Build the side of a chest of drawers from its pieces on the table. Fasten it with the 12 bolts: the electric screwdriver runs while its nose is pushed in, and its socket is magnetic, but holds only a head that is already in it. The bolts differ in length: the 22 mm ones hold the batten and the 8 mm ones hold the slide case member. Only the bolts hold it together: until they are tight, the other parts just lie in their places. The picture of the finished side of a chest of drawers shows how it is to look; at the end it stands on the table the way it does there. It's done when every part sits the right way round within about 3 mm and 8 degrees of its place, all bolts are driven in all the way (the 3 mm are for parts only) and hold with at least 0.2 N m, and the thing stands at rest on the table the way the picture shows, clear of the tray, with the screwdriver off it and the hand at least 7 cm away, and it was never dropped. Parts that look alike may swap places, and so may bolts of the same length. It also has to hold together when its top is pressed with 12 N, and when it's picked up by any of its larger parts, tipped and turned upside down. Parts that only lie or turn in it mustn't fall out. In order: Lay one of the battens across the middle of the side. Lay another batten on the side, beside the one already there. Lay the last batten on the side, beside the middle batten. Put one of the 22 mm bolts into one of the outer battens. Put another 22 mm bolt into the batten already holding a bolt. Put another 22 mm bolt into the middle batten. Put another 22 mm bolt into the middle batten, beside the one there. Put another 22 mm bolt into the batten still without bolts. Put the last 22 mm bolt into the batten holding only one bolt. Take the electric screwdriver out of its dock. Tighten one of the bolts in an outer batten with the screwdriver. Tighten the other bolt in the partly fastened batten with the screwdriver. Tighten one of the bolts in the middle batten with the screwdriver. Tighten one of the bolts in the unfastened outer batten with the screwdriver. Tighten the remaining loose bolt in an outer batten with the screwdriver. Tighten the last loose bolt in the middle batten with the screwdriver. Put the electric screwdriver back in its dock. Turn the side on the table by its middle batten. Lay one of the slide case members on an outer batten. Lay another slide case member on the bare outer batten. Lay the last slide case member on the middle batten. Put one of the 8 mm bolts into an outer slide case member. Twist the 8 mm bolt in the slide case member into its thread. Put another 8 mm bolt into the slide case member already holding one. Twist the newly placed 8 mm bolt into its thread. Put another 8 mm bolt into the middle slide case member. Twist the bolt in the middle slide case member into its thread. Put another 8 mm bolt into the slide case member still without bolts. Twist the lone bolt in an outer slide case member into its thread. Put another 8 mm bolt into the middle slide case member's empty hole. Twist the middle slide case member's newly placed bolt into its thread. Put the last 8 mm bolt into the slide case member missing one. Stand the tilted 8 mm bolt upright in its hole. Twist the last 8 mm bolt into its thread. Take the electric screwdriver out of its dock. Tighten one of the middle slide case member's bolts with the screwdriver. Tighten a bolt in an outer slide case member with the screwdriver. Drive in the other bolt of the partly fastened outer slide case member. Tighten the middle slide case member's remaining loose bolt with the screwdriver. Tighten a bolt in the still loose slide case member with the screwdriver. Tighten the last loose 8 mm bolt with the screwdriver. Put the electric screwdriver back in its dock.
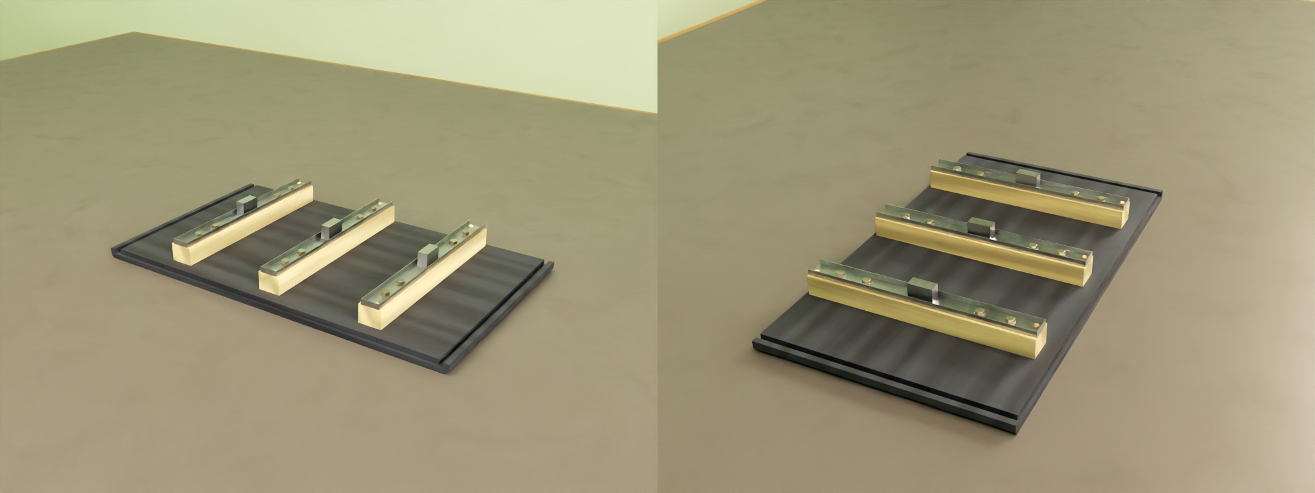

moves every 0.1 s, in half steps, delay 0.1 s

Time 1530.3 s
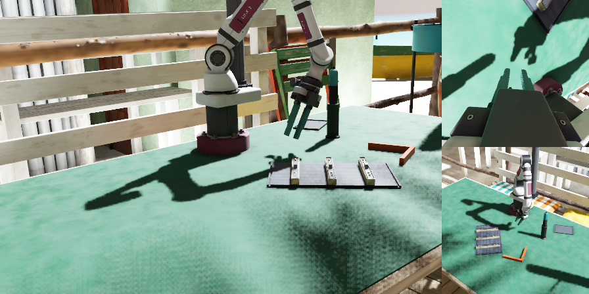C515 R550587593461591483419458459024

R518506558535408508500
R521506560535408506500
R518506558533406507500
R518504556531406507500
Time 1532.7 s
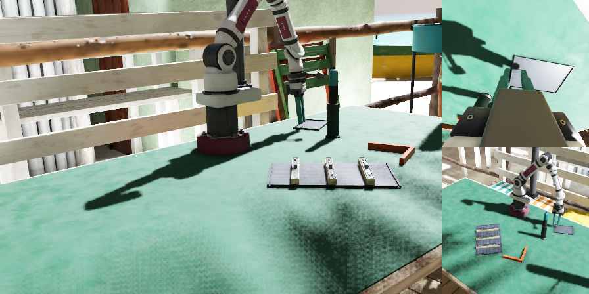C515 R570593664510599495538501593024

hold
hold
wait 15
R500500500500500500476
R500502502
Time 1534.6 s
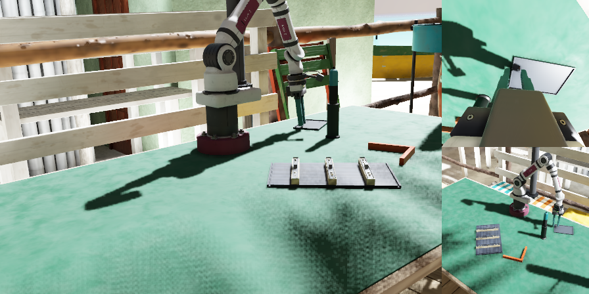C515 R570594664510599496538500593024

R500504502
hold
R498504500
R498504500
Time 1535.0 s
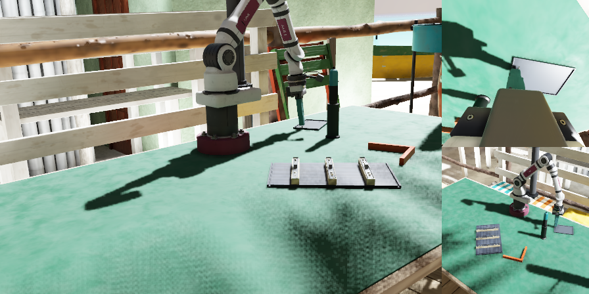C515 R570594664510599496538500593000

R500504500
R500506500
R500506500
R500504500
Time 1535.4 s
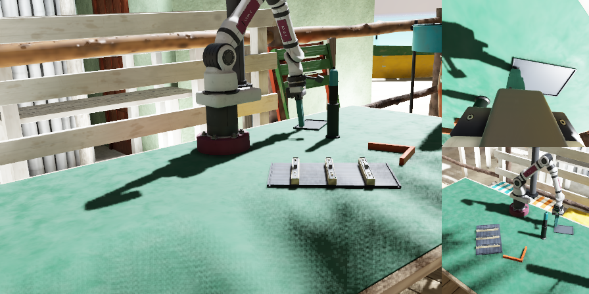C515 R570595664510599496538500593000

hold
hold
hold
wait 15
R500504502
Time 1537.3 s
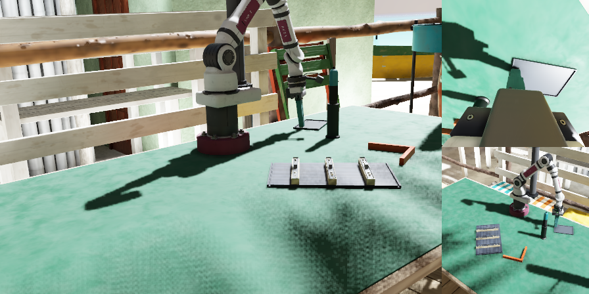C515 R570596664510599496538500593000

R502504504
R502504504
R502502504
R503504506
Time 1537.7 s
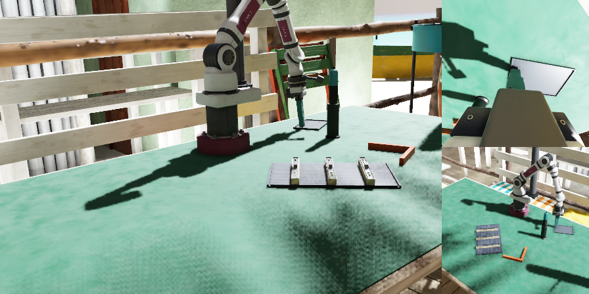C515 R570596665510599496538500593000

hold
R500504504
hold
R500500502
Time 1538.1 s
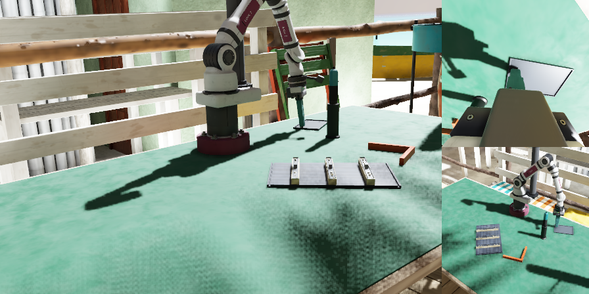C515 R571596666510599496538500593000

R500494500500500500514
R502494500500498504510
R504496500503496512500
R506498499506494517500
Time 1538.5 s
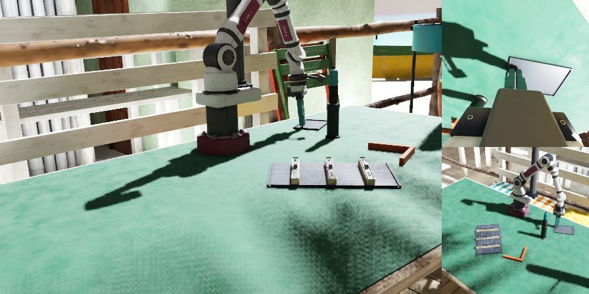C515 R571595666507600497537500593011

R506500499508492521500
R504504502508490521500
R504504502508490521500
R502502502505494513500
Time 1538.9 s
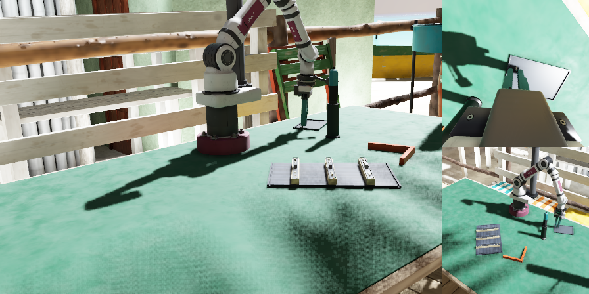C515 R572595666492600502531501595010

R502500500503498506500
R500500500
hold
hold
hold
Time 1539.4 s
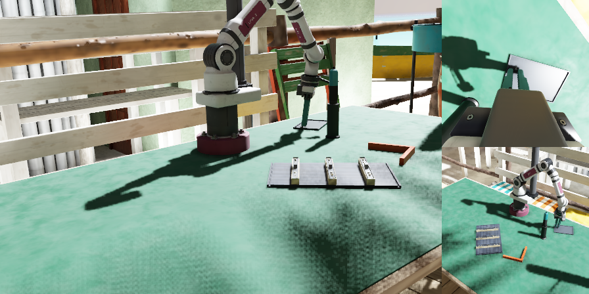C515 R572595666487599504529500596010

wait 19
R500502500500504500500
R500504500500510500500
R500506498500514500500
R500506498500512500500
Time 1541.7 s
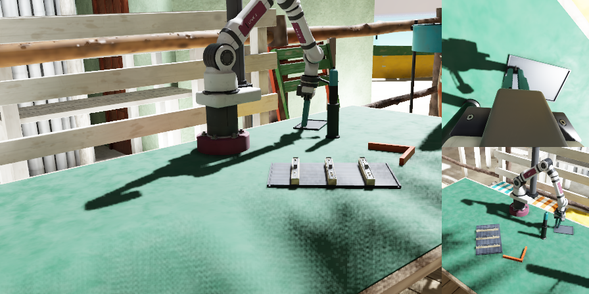C515 R572596666488599504534500594010

R500508500
R500508502
hold
hold
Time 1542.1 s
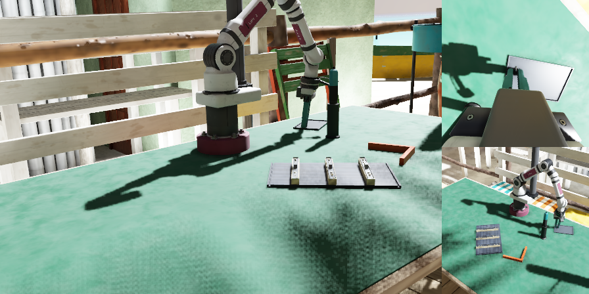C515 R572597666488599505538500593010

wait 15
R500502500500500500490
hold
hold
hold
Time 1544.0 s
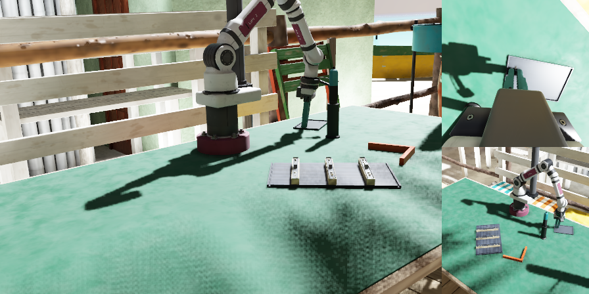C515 R572597666488599505538500593006

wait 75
R500498500
R502484500500502500500
R510468501502504498500
R535466504502512496500
R563470507501520494500
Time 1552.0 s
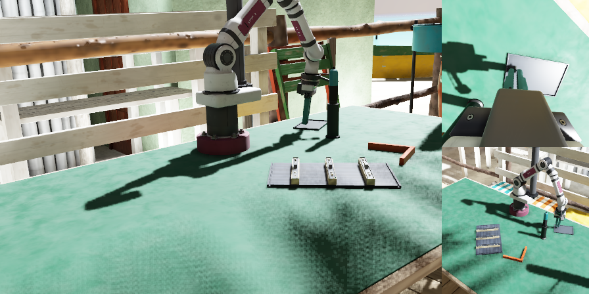C515 R574593666489599506540499592006

R587480509501528492500
R603486505503536490500
R606490491505550491500
R599494469510562495500
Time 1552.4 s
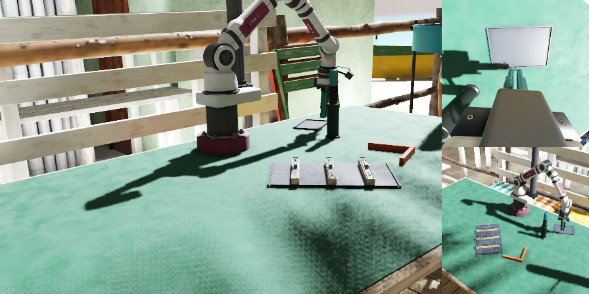C515 R593588667496600509560495580006

R582498441516576500500
R562502417521586508500
R540506401522590518500
R525510395521588524500
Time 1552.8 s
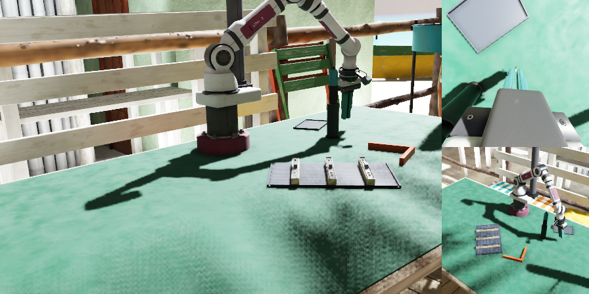C515 R609588654501597523594492533006

R513512394521586530500
R503510393520586534500
R497506394518586536500
R493504396514588539500
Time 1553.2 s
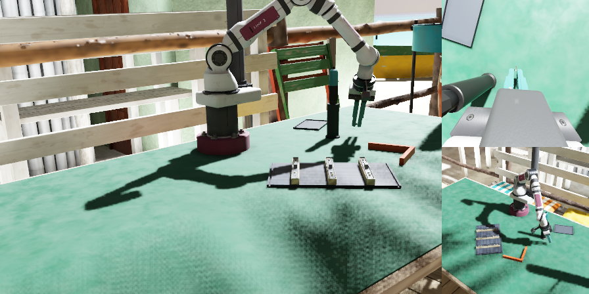C515 R611590634499593537597510477006

R489502397512590539500
R483500397508592539500
R477498400506594538500
R472496404506596536500
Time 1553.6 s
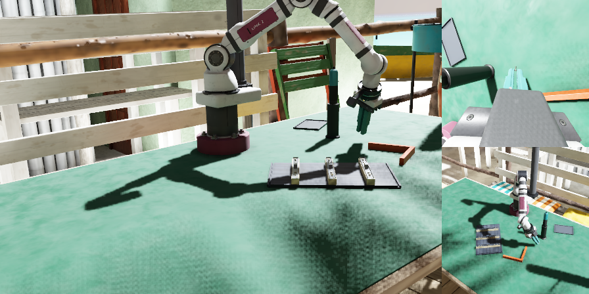C515 R608590609503588547547540421006

R466494409505598532500
R463490413505598528500
R456488412507598523500
R452490411508598519500
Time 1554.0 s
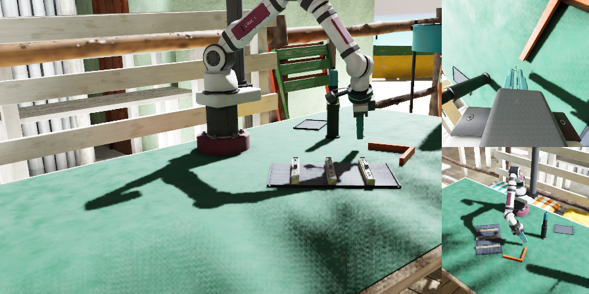C515 R601588590518588544475547416006

R452492411514596515500
R454492410517594508500
R454492408521590504500
R454490406524588499500
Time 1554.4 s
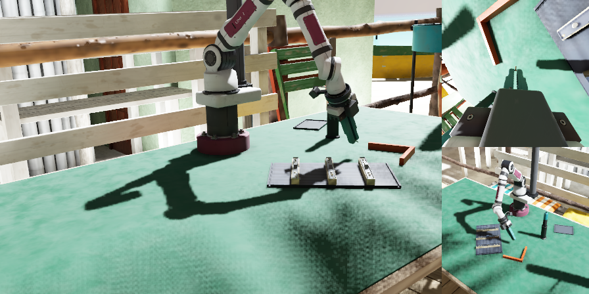C515 R591586571539585534424551460006

R450490407530584495500
R446490407533580490500
R444490407537578486500
R442490410540576484500
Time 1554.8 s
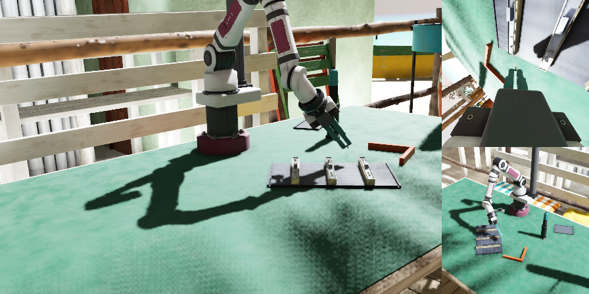C515 R581584551561576523421557523006

R440492410546572481500
R436492412550570479500
R429492415556570476500
R419496422560568474500
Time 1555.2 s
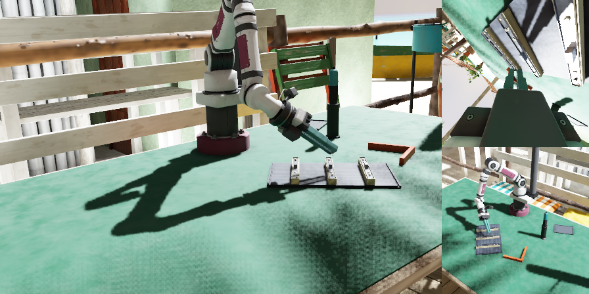C515 R569582534578561511451550571006

R411500441561564471500
R409506459560560474500
R425518476548546479500
R448528487535528484500
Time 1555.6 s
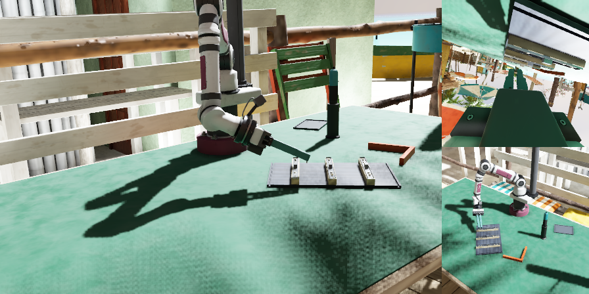C515 R551581520590543494500516599006

R473530495517514492500
R490526499
R498516500
hold
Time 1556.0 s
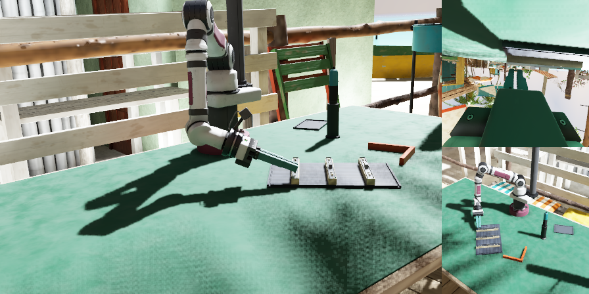C515 R544588519592538488514499599006

hold
hold
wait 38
R500504500
R498506500
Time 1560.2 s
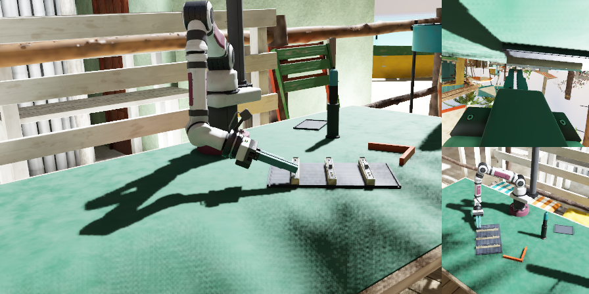C515 R544588519592538488514500599006

R498506500
hold
R500502500
hold
hold
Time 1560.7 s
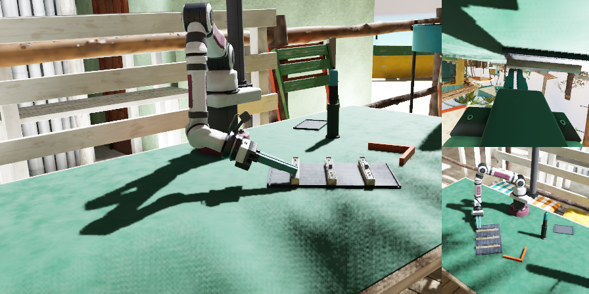C515 R543589519592538488514500599006

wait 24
R500502498
R500506498
hold
hold
hold
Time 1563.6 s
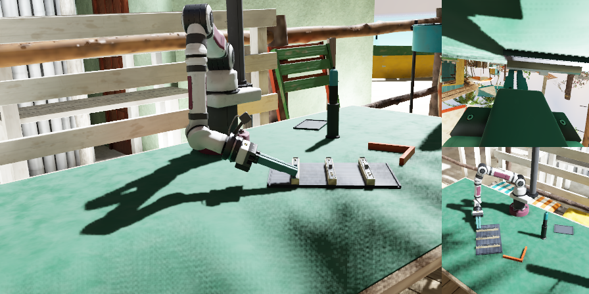C515 R543590518592538488514500599006

hold
hold
hold
hold
hold
hold
hold
hold
hold
hold
hold
hold
hold
hold
hold
hold
hold
hold
hold
hold
hold
hold
hold
hold
R500502502
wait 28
R500502500500500500514
R500502500500500500504
hold
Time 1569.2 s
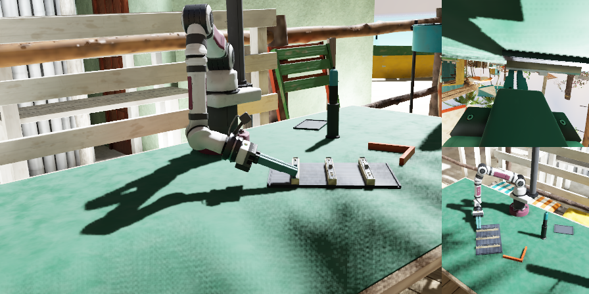C515 R543590519592538488514500599006

hold
R500500500
hold
hold
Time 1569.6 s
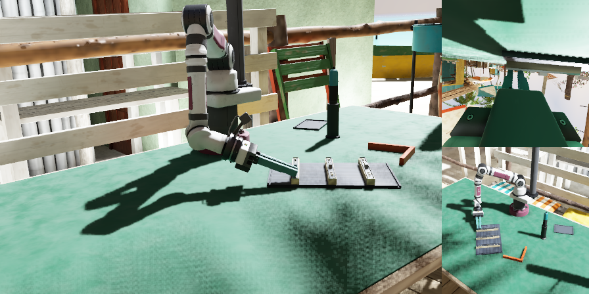C515 R543590519592538488514500599010

hold
hold
hold
hold
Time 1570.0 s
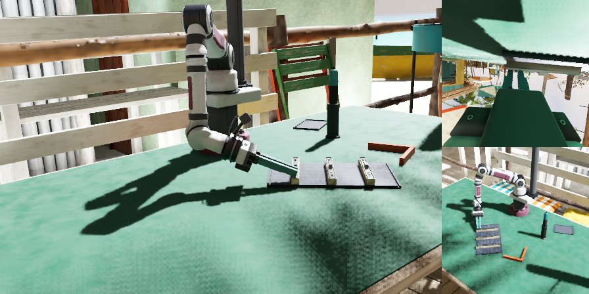C515 R543590519592538488514500599010

hold
hold
hold
hold
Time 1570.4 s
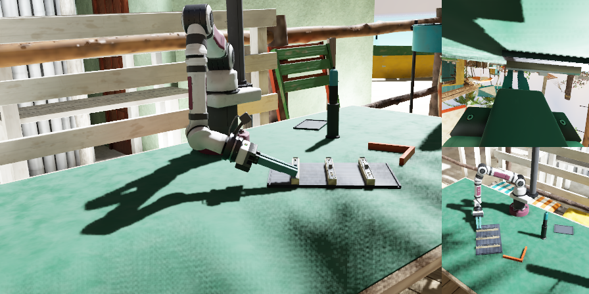C515 R543590519592538488514500599010

hold
hold
hold
hold
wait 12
